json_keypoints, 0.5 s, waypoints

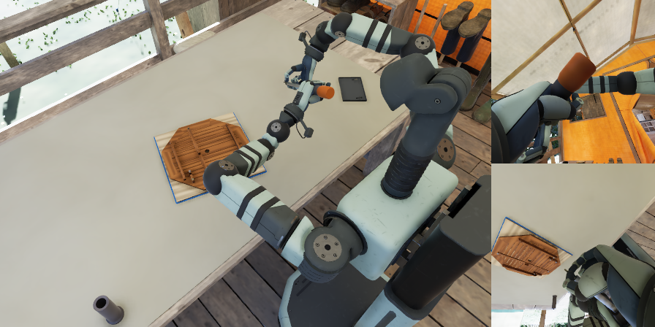R 557 -162 230, 34 91 -24, -45 -6 -89, 0, tips 15 33 90, 16 44 91, 6 37 59, -8 35 53. L 406 -190 287, -28 -95 -13, -41 24 -88, 0, tips 30 -53 86, 17 -31 58, 5 -30 57, -8 -29 51. Base. Camera -74 531 994, 48 -39 -79, -66 -75 -4
{"right": {"points": [515.9, -271.6, 258.0, 561.2, -161.8, 238.5, 552.3, -163.1, 220.6], "thumb": [14.6, 33.4, 90.4], "index": [15.9, 43.8, 91.5], "middle": [5.8, 36.9, 58.7], "ring": [-8.3, 34.6, 52.5]}, "left": {"points": [439.1, -75.8, 302.3, 401.4, -187.6, 278.3, 409.7, -192.4, 295.9], "thumb": [29.7, -53.4, 86.3], "index": [16.7, -31.0, 58.0], "middle": [4.8, -30.5, 57.1], "ring": [-7.8, -28.6, 51.5]}, "base": [0.0, 0.0, 0.000]}

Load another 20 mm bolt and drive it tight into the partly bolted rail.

{"right": {"points": [514.7, -271.5, 259.1, 560.0, -161.6, 239.6, 551.0, -162.9, 221.7], "thumb": [14.6, 34.2, 90.1], "index": [15.8, 43.1, 90.7], "middle": [5.7, 37.1, 58.1], "ring": [-8.3, 34.6, 52.6]}, "left": {"points": [438.8, -75.9, 303.3, 401.1, -187.5, 278.5, 409.5, -192.5, 296.6], "thumb": [28.4, -55.4, 85.2], "index": [17.7, -38.8, 48.7], "middle": [3.8, -39.5, 48.1], "ring": [-8.6, -38.3, 45.1]}, "base": [0.0, 0.0, 0.001]}
